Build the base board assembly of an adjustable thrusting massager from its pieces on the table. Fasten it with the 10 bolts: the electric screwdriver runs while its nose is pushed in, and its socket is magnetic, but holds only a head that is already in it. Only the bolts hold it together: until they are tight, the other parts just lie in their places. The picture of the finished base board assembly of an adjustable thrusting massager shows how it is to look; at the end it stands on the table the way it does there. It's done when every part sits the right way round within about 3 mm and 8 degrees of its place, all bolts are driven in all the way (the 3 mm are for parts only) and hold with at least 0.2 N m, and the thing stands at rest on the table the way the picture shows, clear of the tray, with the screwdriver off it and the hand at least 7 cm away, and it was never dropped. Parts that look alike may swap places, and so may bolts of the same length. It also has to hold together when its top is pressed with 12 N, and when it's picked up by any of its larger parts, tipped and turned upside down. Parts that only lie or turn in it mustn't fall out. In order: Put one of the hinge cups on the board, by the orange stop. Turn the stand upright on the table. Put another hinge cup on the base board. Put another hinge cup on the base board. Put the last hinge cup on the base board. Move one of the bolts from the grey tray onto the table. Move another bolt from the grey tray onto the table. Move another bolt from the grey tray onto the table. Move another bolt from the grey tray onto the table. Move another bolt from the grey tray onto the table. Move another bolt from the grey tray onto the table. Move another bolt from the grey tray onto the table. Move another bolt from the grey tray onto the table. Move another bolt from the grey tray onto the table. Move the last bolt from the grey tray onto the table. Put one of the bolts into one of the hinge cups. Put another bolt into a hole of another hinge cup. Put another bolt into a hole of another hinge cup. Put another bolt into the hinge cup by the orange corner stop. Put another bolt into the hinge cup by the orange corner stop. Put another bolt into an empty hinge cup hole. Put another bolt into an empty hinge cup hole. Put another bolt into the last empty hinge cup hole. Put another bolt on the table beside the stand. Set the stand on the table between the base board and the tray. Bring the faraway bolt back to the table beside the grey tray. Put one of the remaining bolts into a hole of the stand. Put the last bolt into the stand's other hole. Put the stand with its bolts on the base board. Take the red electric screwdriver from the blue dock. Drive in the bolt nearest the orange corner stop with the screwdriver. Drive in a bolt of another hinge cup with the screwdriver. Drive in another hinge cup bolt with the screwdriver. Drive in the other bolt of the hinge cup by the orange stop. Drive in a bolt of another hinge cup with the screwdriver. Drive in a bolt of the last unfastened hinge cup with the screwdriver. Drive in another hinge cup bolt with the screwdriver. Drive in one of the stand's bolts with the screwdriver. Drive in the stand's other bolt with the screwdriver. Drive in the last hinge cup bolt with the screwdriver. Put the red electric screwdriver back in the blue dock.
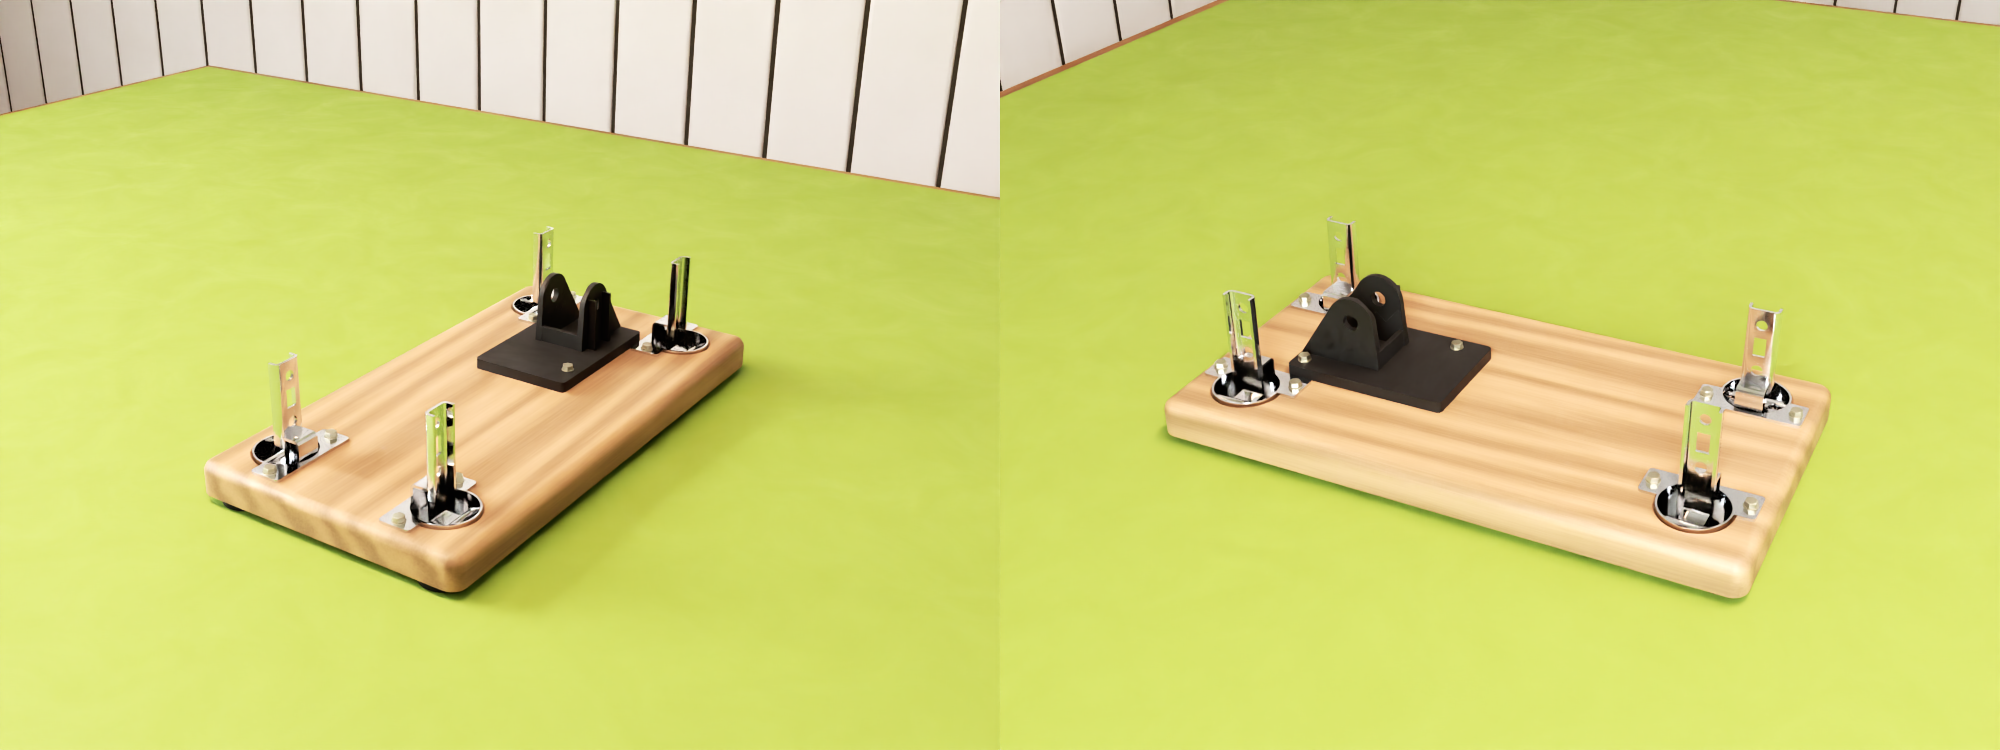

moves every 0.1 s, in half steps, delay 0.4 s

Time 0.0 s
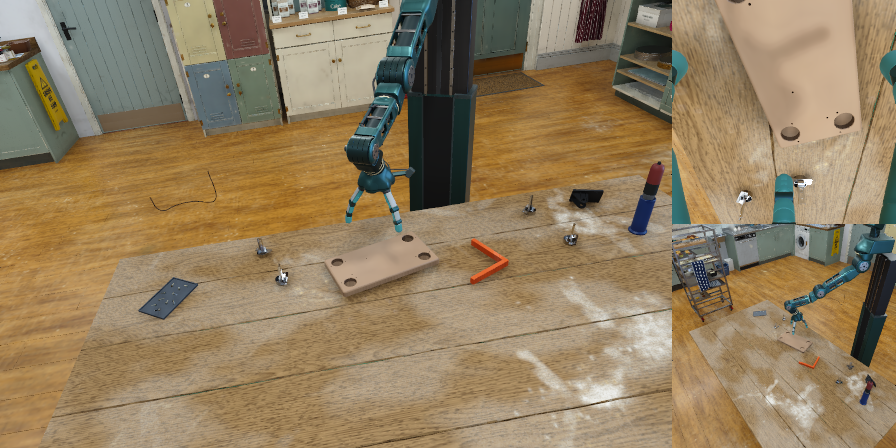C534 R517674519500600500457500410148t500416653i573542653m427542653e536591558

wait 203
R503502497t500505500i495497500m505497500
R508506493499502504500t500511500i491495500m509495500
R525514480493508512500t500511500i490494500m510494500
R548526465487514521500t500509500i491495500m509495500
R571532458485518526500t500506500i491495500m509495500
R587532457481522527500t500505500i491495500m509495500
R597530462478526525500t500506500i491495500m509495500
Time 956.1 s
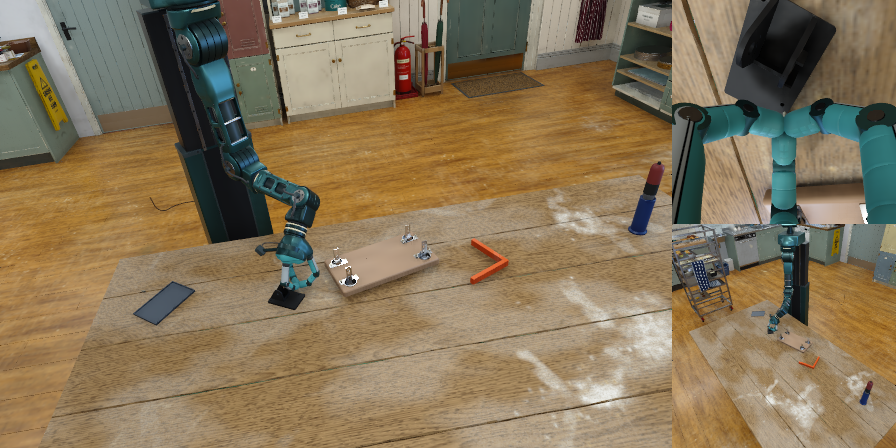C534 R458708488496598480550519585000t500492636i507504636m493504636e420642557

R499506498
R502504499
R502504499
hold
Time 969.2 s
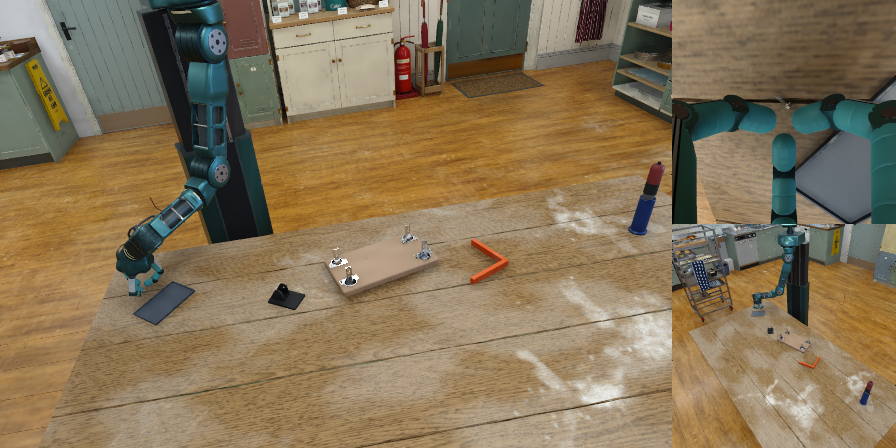C534 R340708503479597511586524455015t500484637i514508636m486508636e401639543

R499516502
R499512502
R500508500
R500506500
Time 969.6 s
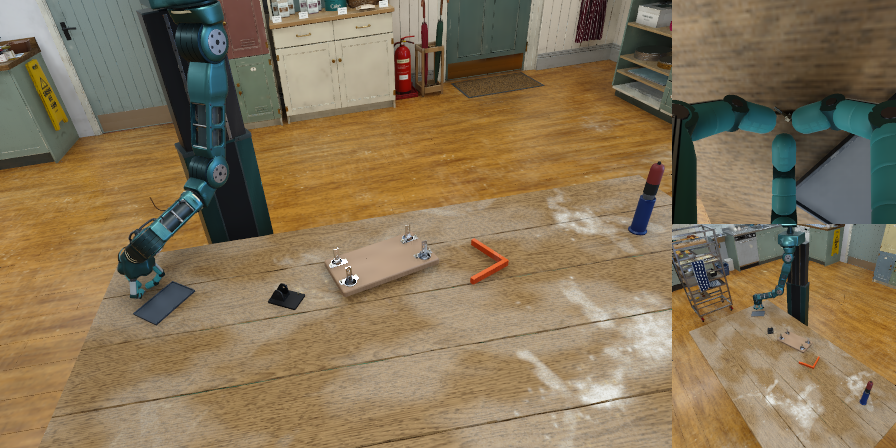C534 R339712504479597511585524454015t500484637i514508636m486508636e400639542

hold
Rt500504500i498499501m502499501
Rt500506500i496498501m504498501
hold
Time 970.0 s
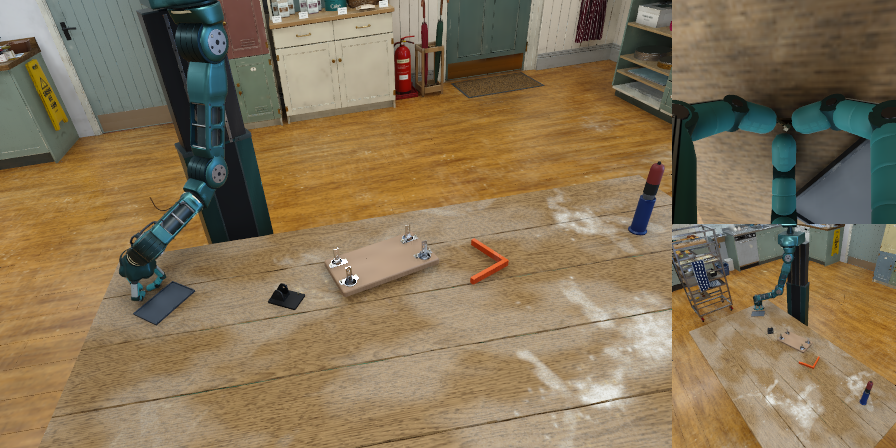C534 R339714504478597511585525454015t500484637i514508636m487508636e400639542

Rt500505500i496498500m504498500
Rt500505500i496498500m504497500
Ri496498500m504497500
Rt500499500i499499499m501499499
Rt500500499i496498497m504498497
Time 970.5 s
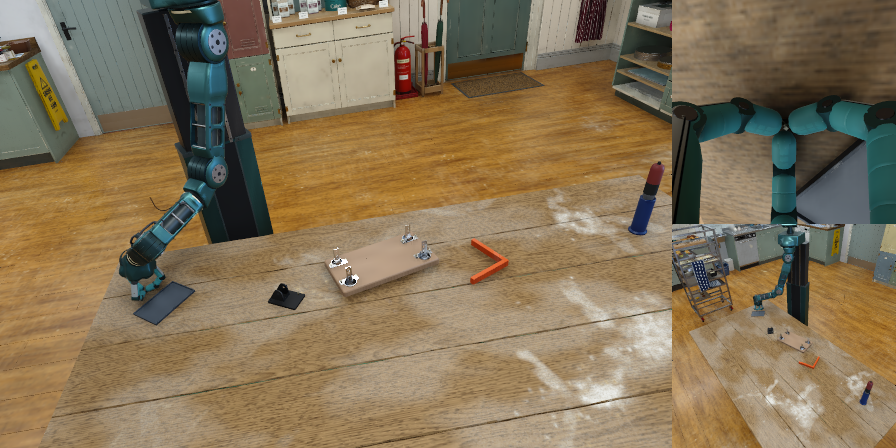C534 R339714504478597511585524454007t500490637i511506636m489506636e400639542

Rt500502498i495497496m505497495
Ri495497496
hold
hold
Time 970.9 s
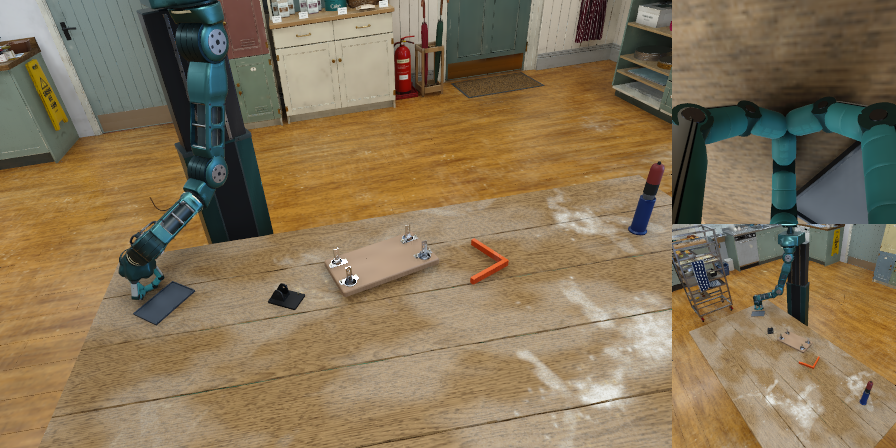C534 R339714504478597511585525454002t500493636i509505637m491505638e400639542

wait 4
R501496502t500500501i496498497m504498497
R502492501i497498498
R501486496501496496500m503498498
R500484485501488489500i498499498m502499498
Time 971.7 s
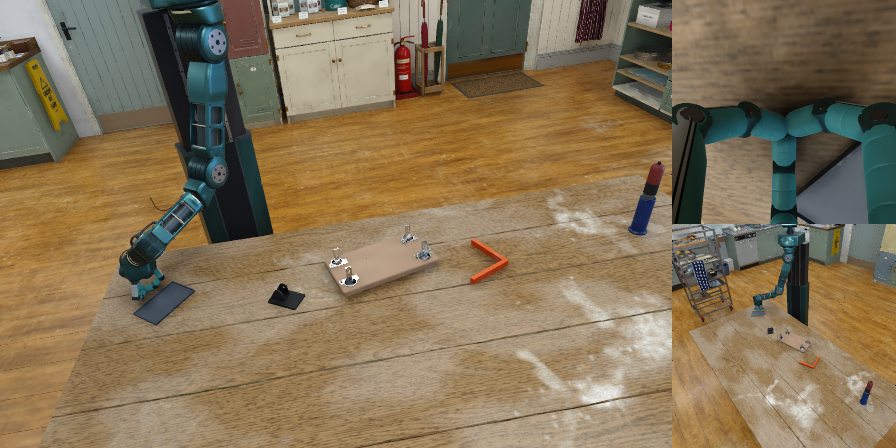C534 R339714504478597511585525454001t500494634i509505636m491505636e400639541

R498482467502472479500t500500499i498499499
R499484450503458468500
R499484442501448462500i499499499m501499499
R500484439496444459500
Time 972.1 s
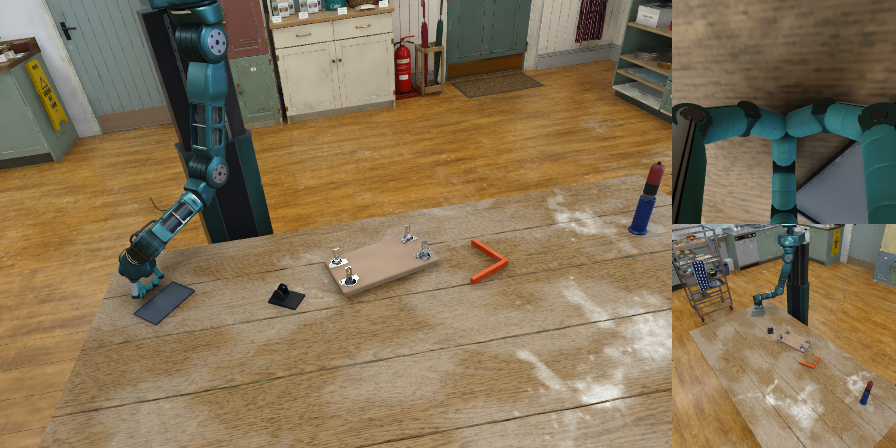C534 R339713504480597511586523455001t500493636i509505636m492505636e400639542

R500484439492444461500
R501486441489448464500
R501490456489462472500
R500496473492476481500
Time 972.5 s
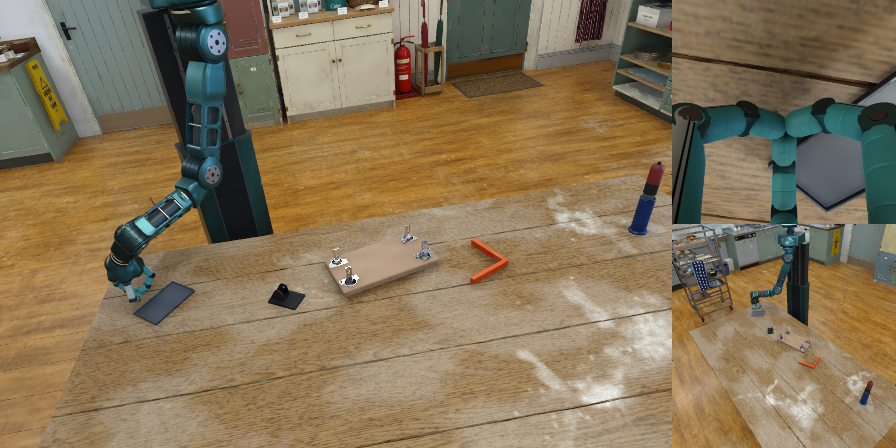C534 R340709494498600510598504482001t500492635i508505636m492505636e396637538

R501502489495488491500
R501506498
Rm500499500
R502502501500500500500t500501499i500499500m500499500
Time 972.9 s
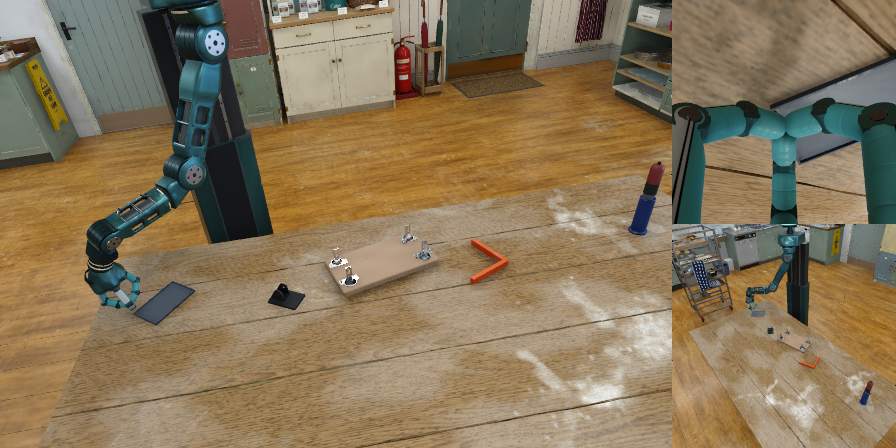C534 R341706482521597507596478519001t500493635i508505636m492505636e387632531

R500500500i500499500m500499500
Rt500500501i499499499m501499499
Rt500500501m501499499
Rm502499499
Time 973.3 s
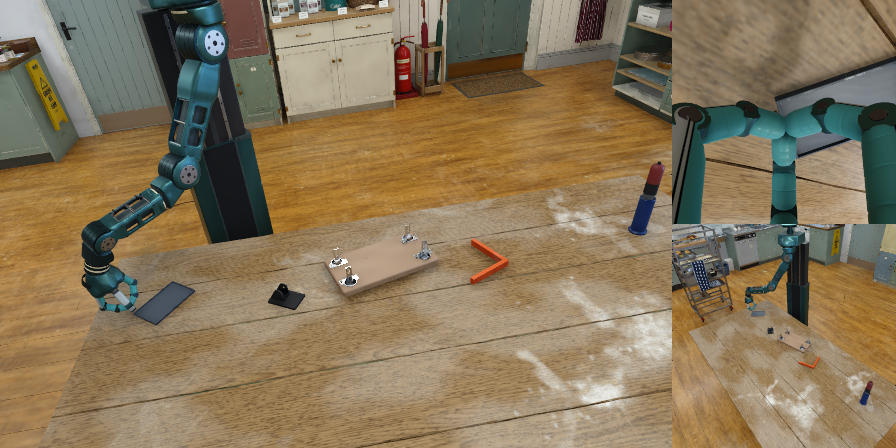C534 R341707481525597506594474524001t500493635i508505636m492505636e385631530

Ri498499499
Rt500501499
hold
hold
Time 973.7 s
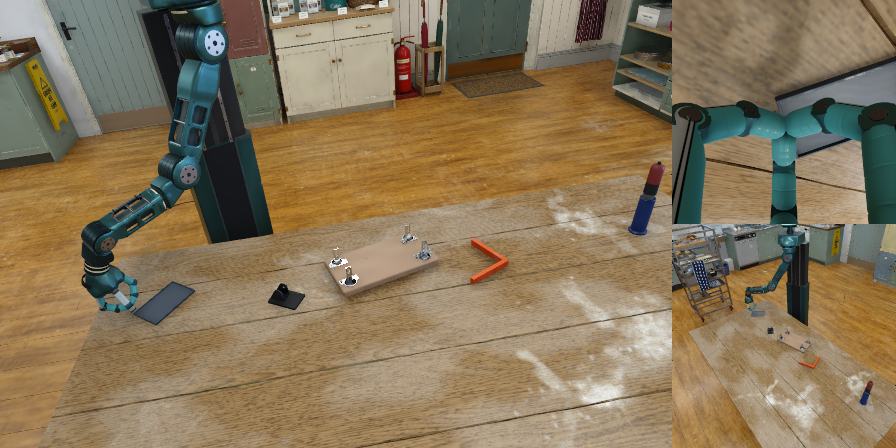C534 R341707481525597506593474525001t500492636i508505636m492505636e385630530

hold
hold
hold
hold
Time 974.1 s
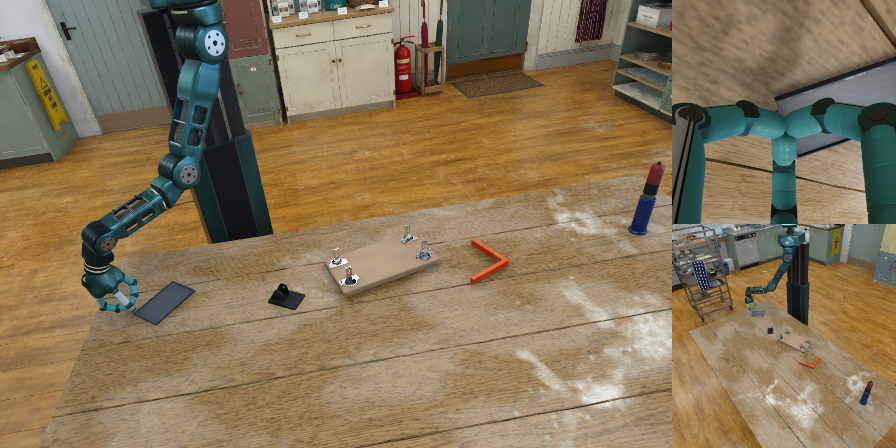C534 R341707481525597506593474525001t500492636i508505636m492505636e385630530

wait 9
Ri499499499
Ri499499499m501499499
Rt500502499i499499499
Ri499499499
Ri499499499
Ri498498499
Ri498498499
